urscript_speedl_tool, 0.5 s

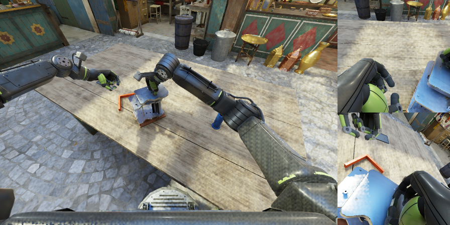R -85 397 467, -10 100 2, -49 -6 87, 6, tips 17 32 107, 18 60 109, 6 45 63, -10 43 56, -22 42 51. L -258 387 489, 58 79 -17, -21 -5 -98, 4, tips 17 -33 107, 18 -61 108, 7 -43 74, -10 -40 66, -21 -39 60. Base. Head 0 50. Camera 581, 0 77 64, 100 0 0

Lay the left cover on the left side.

speedl(in_tool([0.038, 0.024, 0.037, 0.00, -0.01, 0.01]), a=5) # right
rq_move(255) # right
set_thumb([-0.002, -0.002, 0.002]) # right
set_index([0.000, 0.000, 0.000]) # right
set_middle([0.000, 0.000, 0.000]) # right
set_ring([0.000, 0.000, 0.000]) # right
set_little([0.000, 0.000, 0.000]) # right
speedl(in_tool([0.000, 0.000, 0.000, 0.00, 0.00, 0.00]), a=5) # left
rq_move(243) # left
set_thumb([0.000, 0.000, 0.000]) # left
set_index([0.000, 0.000, 0.000]) # left
set_middle([0.000, 0.000, 0.000]) # left
set_ring([0.000, 0.000, 0.000]) # left
set_little([0.000, 0.000, 0.000]) # left
set_base([0.000, 0.000, 0.000])
set_head([0.00, 0.00])
